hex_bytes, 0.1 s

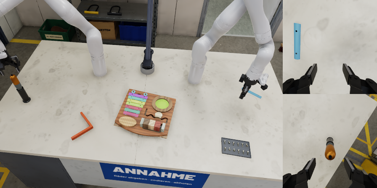R -727 855 917, 0 100 0, -94 0 -34, 70. L 616 1017 900, -2 100 0, -52 -1 -85, 65. Camera 1103, 0 75 66, 100 0 0

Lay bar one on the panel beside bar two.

8008008008008008002CF8677538207F980A7163E5
